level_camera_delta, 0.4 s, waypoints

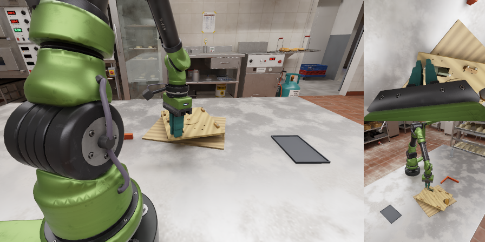R -22 265 482, -4 100 -3, -55 0 84, 12. Camera 314, -1 43 90, 100 1 0

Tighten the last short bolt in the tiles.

R500499499500465500500
